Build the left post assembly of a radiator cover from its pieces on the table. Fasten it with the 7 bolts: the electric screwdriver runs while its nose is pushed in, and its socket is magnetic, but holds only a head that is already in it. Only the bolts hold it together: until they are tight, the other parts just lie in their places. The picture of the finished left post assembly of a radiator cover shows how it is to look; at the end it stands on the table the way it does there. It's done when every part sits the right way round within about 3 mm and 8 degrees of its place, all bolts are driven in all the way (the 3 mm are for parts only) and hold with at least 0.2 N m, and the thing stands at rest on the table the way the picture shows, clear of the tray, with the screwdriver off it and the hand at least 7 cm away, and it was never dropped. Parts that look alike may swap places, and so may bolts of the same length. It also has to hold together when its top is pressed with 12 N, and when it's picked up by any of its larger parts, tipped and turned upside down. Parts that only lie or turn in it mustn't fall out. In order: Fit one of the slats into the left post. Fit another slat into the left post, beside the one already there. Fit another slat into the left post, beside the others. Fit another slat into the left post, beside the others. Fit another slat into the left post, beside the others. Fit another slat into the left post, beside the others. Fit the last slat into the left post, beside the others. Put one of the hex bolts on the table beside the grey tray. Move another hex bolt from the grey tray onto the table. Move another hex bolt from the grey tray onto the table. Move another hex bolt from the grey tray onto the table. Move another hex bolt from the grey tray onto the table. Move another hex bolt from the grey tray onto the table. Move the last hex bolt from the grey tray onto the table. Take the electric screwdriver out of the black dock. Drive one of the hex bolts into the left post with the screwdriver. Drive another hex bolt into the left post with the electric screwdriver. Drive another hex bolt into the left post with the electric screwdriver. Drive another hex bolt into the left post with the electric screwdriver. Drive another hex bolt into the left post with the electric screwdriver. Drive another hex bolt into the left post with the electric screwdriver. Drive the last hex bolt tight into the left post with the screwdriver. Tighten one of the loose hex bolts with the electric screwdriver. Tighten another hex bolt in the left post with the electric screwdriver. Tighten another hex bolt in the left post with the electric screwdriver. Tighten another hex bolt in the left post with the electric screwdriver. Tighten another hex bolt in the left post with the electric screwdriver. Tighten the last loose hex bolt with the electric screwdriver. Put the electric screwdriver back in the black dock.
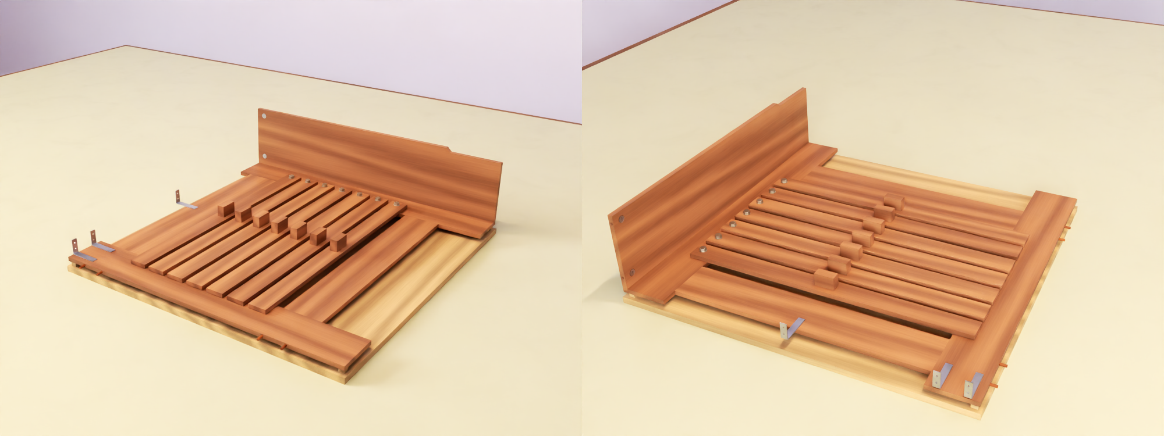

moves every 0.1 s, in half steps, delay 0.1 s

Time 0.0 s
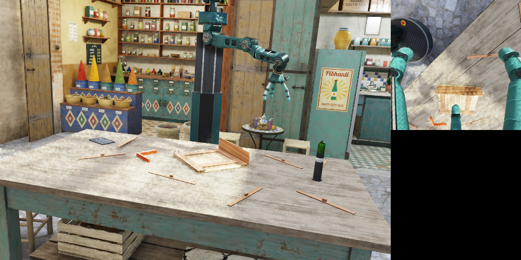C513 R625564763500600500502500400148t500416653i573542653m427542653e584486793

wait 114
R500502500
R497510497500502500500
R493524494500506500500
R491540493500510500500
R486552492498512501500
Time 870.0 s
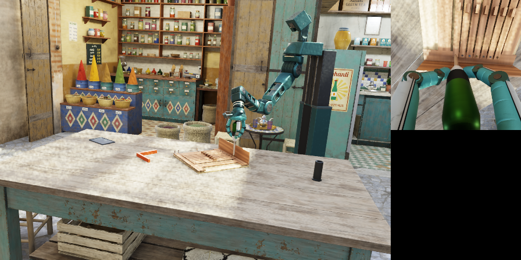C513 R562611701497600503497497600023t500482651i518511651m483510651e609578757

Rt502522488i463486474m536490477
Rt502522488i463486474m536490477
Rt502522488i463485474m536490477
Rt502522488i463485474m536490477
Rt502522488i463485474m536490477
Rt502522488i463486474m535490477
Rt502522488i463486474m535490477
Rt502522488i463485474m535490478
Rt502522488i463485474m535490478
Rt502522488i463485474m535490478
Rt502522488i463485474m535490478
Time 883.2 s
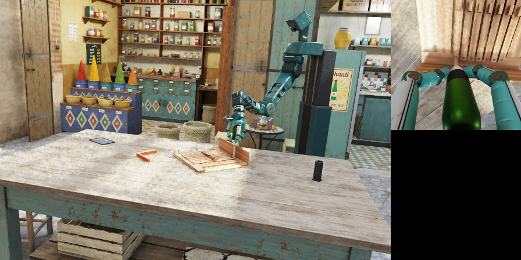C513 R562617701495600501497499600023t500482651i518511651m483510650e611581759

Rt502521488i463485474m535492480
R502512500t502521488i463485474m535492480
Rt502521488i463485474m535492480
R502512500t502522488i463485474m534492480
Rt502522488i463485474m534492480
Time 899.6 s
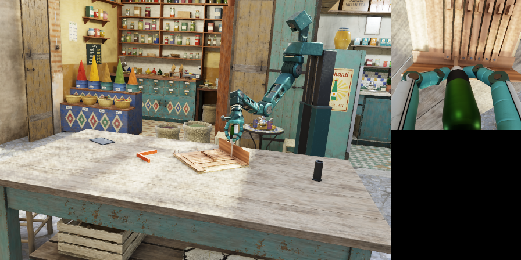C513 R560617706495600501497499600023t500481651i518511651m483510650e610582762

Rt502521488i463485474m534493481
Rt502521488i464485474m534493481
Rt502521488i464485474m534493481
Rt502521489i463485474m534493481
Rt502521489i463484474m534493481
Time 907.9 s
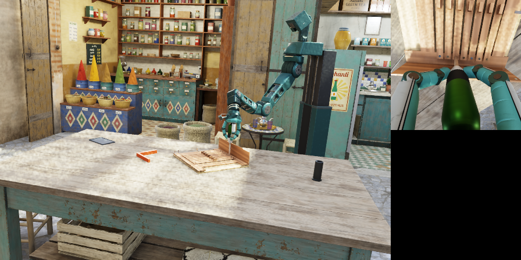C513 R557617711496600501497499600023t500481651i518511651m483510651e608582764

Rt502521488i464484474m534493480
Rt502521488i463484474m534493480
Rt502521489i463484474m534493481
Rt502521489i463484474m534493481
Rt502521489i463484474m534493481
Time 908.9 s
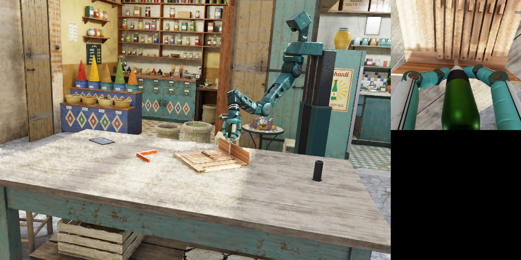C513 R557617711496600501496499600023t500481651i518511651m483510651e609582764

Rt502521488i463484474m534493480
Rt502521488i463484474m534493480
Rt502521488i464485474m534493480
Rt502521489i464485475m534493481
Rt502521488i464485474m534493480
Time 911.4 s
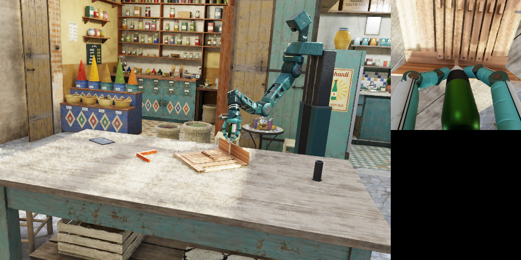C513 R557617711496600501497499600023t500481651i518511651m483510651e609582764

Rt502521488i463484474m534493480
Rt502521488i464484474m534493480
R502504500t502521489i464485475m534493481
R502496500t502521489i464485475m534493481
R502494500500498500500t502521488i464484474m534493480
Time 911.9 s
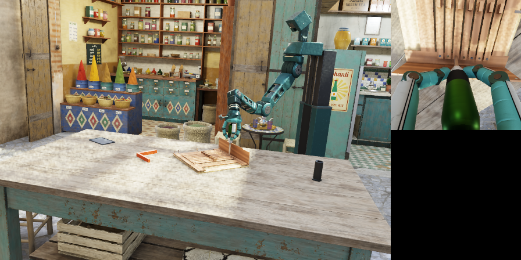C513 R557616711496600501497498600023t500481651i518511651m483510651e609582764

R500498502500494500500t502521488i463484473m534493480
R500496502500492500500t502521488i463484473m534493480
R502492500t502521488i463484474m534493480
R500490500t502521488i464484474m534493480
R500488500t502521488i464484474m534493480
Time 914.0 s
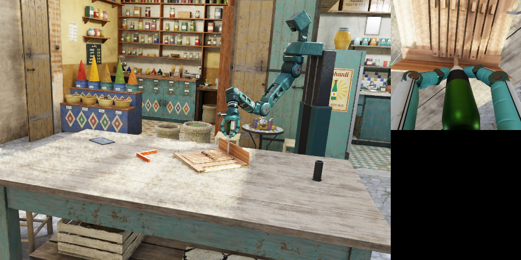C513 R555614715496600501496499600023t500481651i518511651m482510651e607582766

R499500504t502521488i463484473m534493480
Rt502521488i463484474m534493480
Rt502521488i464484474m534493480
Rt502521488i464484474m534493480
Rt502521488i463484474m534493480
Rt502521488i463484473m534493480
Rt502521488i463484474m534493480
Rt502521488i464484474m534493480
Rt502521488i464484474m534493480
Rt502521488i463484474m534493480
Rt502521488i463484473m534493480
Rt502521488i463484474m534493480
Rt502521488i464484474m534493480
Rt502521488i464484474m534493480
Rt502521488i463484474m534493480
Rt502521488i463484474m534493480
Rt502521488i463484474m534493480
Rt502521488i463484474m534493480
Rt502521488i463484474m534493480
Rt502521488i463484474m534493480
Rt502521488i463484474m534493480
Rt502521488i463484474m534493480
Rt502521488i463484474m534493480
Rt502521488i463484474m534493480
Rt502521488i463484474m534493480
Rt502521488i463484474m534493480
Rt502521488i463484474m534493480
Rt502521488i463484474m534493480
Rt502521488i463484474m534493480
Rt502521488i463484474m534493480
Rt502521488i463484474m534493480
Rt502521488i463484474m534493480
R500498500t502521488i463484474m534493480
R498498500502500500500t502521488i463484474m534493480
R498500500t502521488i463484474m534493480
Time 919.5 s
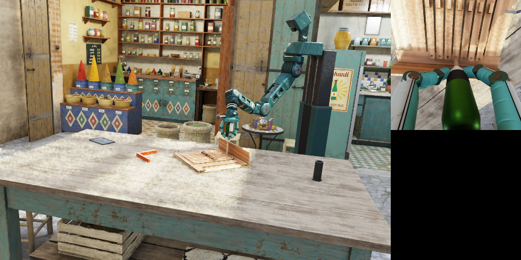C513 R554617716496600501496499600023t500481651i518511651m483510651e607583767

R500512502t502521488i464484474m534493480
Rt502521488i464484474m534493480
Rt502521488i463484474m534493480
Rt502521488i464485475m534493480
Rt502521488i464484474m534493480
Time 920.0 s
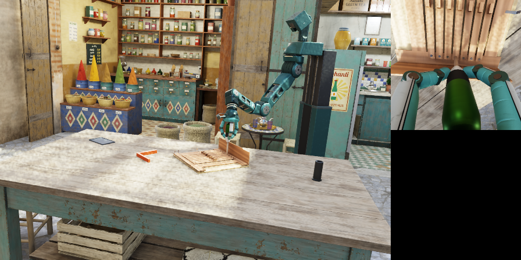C513 R554617716496600501496499600023t500481651i518511651m482510651e607583767

Rt502521488i464484474m534493480
Rt502521488i464484474m534493480
Rt502521488i464484474m534493480
Rt502521488i464484474m534493480
Rt502521488i464484474m534493480
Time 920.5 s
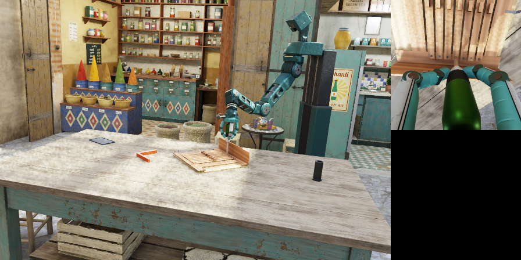C513 R554617716496600501496499600023t500481651i518511651m482510650e607583767

Rt502521488i464484474m534493480
Rt502521488i464484474m534493480
Rt502521488i464484474m534493480
Rt502521488i464484474m534493480
Rt502521488i464484474m534493480
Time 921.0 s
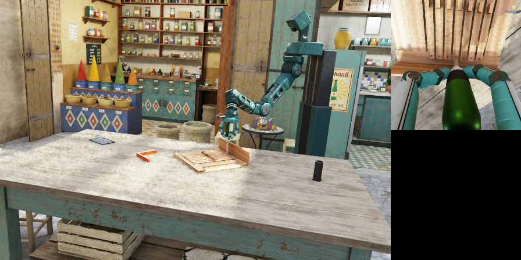C513 R554617716496600501496499600023t500481651i518511651m482510650e607583767

Rt502521488i464484474m534493480
Rt502521488i464484474m534493480
Rt502521488i464484474m534493480
Rt502521488i464484474m534493480
Rt502521488i464484474m534493480
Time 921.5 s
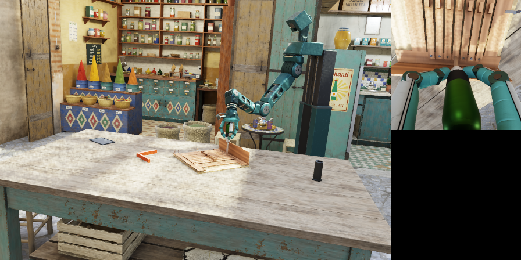C513 R554617716496600501496499600023t500481651i518511651m482510650e607583767

Rt502521488i464484474m534493480
Rt502521488i464484474m534493480
Rt502521488i464484474m534493480
Rt502521488i464484474m534493480
Rt502521488i464484474m534493480
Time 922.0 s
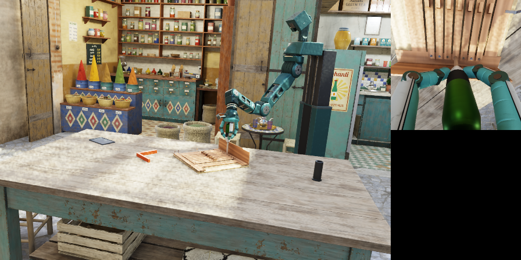C513 R554617716496600501496499600023t500481651i518511651m482510650e607583767

Rt502521488i464484474m534493480
Rt502521488i464484474m534493480
Rt502521488i464484474m534493480
Rt502521489i464484474m534493480
Rt502521489i464484474m534493480
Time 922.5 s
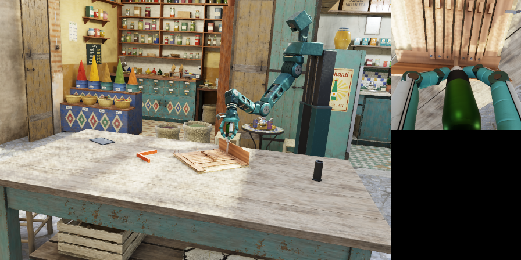C513 R554617716496600501496499600023t500481651i518511651m482510650e607583767

Rt502521488i464484474m534493480
Rt502521488i464484474m534493480
Rt502521488i464484474m534493480
Rt502521489i464484474m534493480
Rt502521489i464484474m534493480
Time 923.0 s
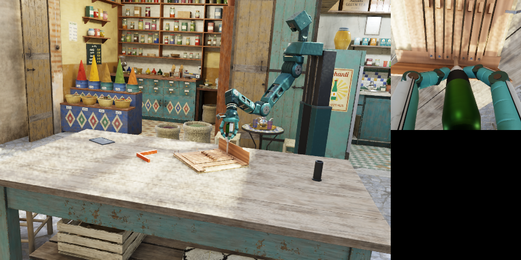C513 R554617716496600501496499600023t500481651i518511651m482510650e607583767

Rt502521489i464484474m534493480
Rt502521488i464484474m534493480
Rt502521488i464484474m534493480
R500504500t502521488i464484474m534493480
R500494502t502521489i464484474m534493480
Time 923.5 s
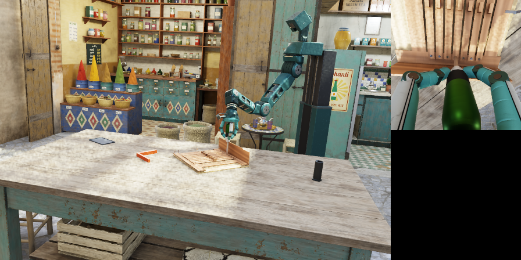C513 R554617717496600501497499600023t500481651i518511651m482510650e607583767

R500494502500498498500t502521489i464484474m534493480
R500498500500494498500t502521489i464484474m534493480
R500496500500494500500t502521489i464484474m534493480
R500492500t502521489i464484474m534493480
R500488500t502521488i464484474m534493480
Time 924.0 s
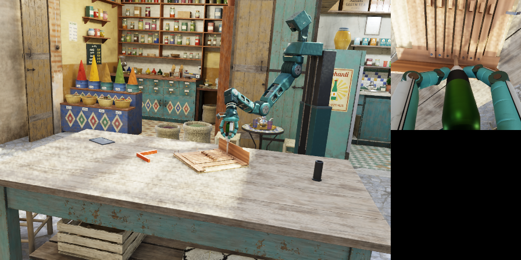C513 R554616717497600501494498600024t500481651i518511651m482510651e607582767

R500486500t502521488i463484473m534493480
R500490500t502522488i463484473m534493480
Rt502521489i464484474m534493480
Rt502521488i464484474m534493480
R502498500t502521488i464484474m534493480
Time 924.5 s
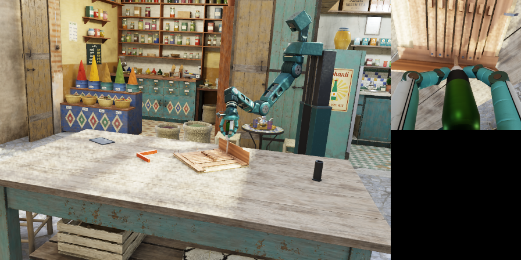C513 R554615716496600501493498600024t500481651i518511651m482510651e606581766

Rt502521488i463484473m534493480
Rt502521488i463484473m534493480
Rt502521489i464484474m534493480
Rt502521488i464484474m534493480
Rt502521489i464484474m534493480
Rt502521489i463484474m534493480
R500496502t502521489i463484474m534493480
R497494506t502521489i464484474m534493480
R494494511500502500500t502522488i464484474m534493480
R493496519500504502500t502522488i464484473m534493480
R492498523500504502500t502522488i463484473m534493480
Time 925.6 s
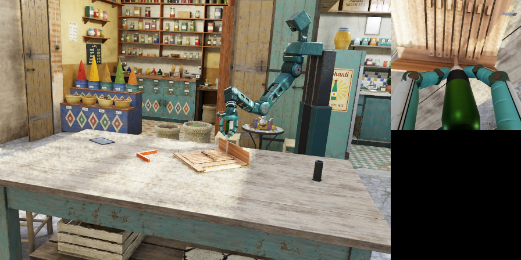C513 R553614718496600501494499600024t500481651i518511651m482510651e606582768

R493500519500504502500t502521488i464484474m534493480
R494500513t502521488i464484474m534493480
Rt502522488i464484474m534493480
Rt502522488i463484473m534493480
Rt502521488i463484473m534493480
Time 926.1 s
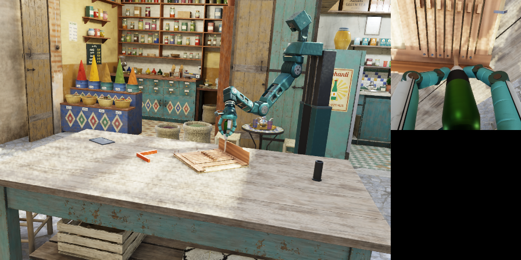C513 R551614722495600501496499600024t500481651i518511651m482510651e606583769

Rt502521488i464484474m534493480
Rt502522488i464484474m534493480
Rt502522489i464484474m534493480
Rt502521488i463484473m534493480
Rt502521488i463484473m534493480
Rt502522488i464484474m534493480
Rt502522488i464484474m534493480
Rt502522488i464484474m534493480
Rt502522488i464484473m534493480
Rt502522488i464483473m534493480
Rt502522488i464484474m534493480
Rt502522488i464484474m534493480
Rt502522488i464484474m534493480
Rt502522488i464483473m534493480
Rt502522488i464483473m534493480
Rt502522488i464484474m534493480
Rt502522488i464484474m534493480
Rt502522488i464484474m534493480
Rt502522488i464483474m534493480
Rt502522488i464483473m534493480
Rt502522488i464484474m534493480
Rt502522488i464484474m534493480
Rt502522488i464484474m534493480
Rt502522488i464483474m534493480
Rt502522488i464483474m534493480
Rt502522488i464483474m534493480
Rt502522488i464484474m534493480
Rt502522488i464484474m534493480
Rt502522488i464483474m534493480
Rt502522488i464483474m534493480
R500500502500500498500t502522488i464483474m534493480
R500502502t502522488i464483474m534493480
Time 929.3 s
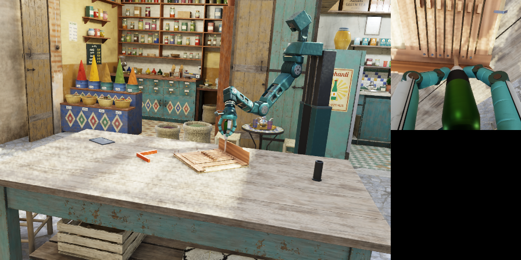C513 R552615722496600501496499600024t500481651i518511651m482510651e606583769

R500502500t502522488i464483474m534493480
R500504500t502522488i464483474m534493480
R500504500t502522488i464483474m534493480
R500504502t502522488i464484474m534493480
R500508500t502522488i464483474m534493480
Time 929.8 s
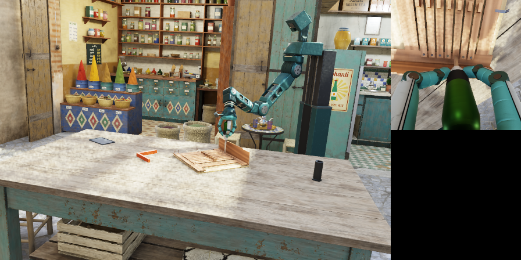C513 R551616722496600501496499600023t500481651i518511651m482510651e606583769

R500512500t502522488i464483474m534493480
R500514500t502522488i464483474m534493480
R500512500t502522488i464484474m534493480
R500512500t502522488i464484474m534493480
R500512502t502522488i464484474m534493480
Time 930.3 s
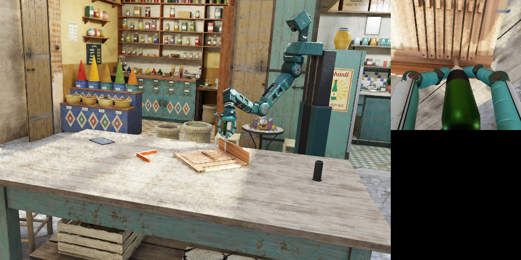C513 R551617722496600501496499600023t500481651i518511651m482510651e606583769

Rt502522488i464483474m534493480
Rt502522488i464483474m534493480
R502512502t502522488i464484474m534493480
Rt502522488i464484474m534493480
Rt502522488i464484474m534493480
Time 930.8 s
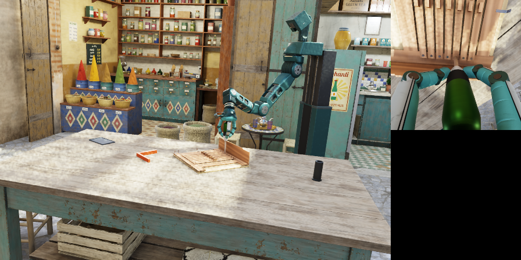C513 R551617722496600501496499600023t500481651i518511651m482510651e606583770

Rt502522488i464483474m534493480
R500510500t502522488i464483474m534493480
Rt502522488i464484474m534493480
R502510500t502522488i464484474m534493480
R502512500t502522488i464483474m534493480
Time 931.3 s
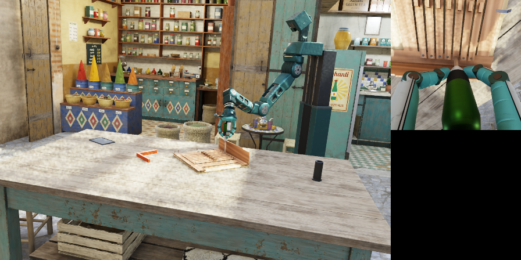C513 R551617722496600501496499600023t500481651i518511651m482510651e606583770

Rt502522488i464483474m534493480
Rt502522488i464484474m534493480
Rt502522488i465484475m534493480
R502512502t502522488i465484475m534493480
Rt502522488i464484474m534493480
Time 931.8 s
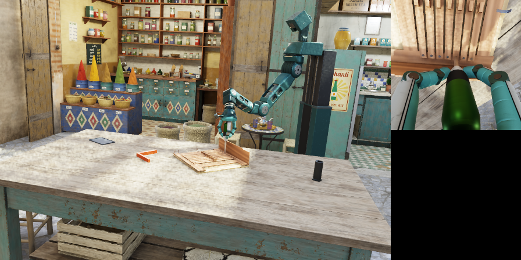C513 R551618722496600501496499600024t500481651i518511651m482510651e606583770

Rt502522488i464483474m534493480
Rt502522488i464484474m534493480
Rt502522488i464484474m534493480
Rt502522488i464484474m534493480
Rt502522488i464484474m534493480
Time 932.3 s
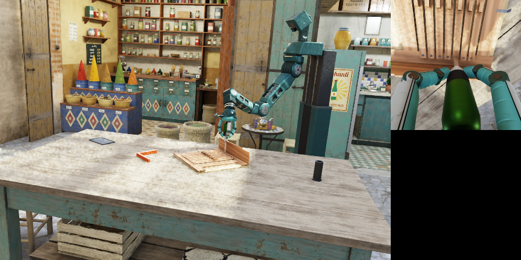C513 R551618722495600501496499600024t500481651i518511651m482510651e606583770

Rt502522488i464484474m534493480
Rt502522488i464484474m534493480
Rt502522488i464484474m534493480
Rt502522488i464484474m534493480
Rt502522488i464484474m534493480
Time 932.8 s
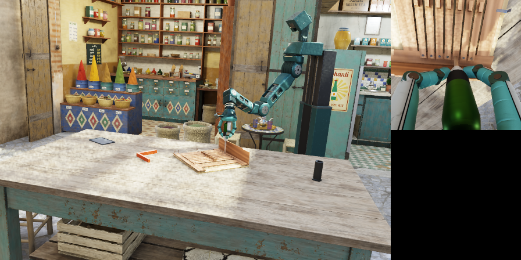C513 R551618722495600501496499600024t500481651i518511651m482510651e606583770

Rt502522488i464484474m534493480
Rt502522488i464484474m534493480
Rt502522488i464484474m534493480
Rt502522488i464484474m534493480
Rt502522488i464484475m534493481
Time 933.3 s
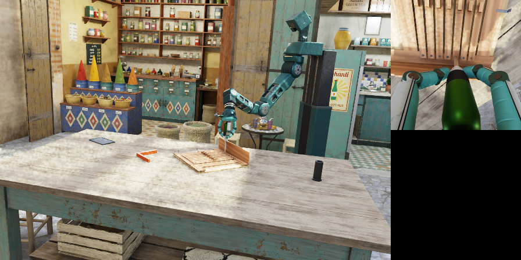C513 R551618722495600501496499600024t500481651i518511651m482510651e606583770

Rt502522488i464484475m534493481
Rt502522488i464484474m534493480
Rt502522488i464484474m534493480
Rt502522488i464484474m534493480
Rt502522488i464484475m534493481
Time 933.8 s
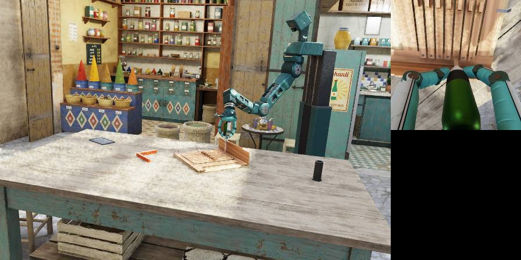C513 R551618722495600501496499600024t500481651i518511651m482510651e606583770

Rt502522488i464484475m534493481
Rt502522488i464484474m534493480
Rt502522488i464483474m534493480
Rt502522488i464484474m534493480
Rt502522488i464484475m534493481
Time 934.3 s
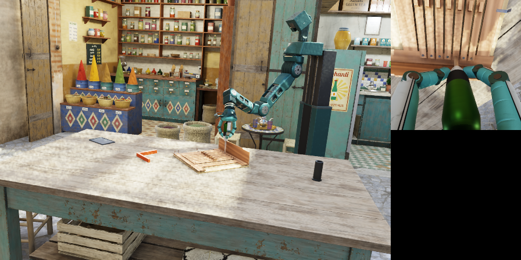C513 R551618722495600501496499600024t500481651i518511651m482510651e606583770

Rt502522488i464484475m534493481
Rt502522488i464484474m534493480
Rt502522488i464483474m534493480
Rt502522488i464484474m534493480
Rt502522488i464484475m534493481
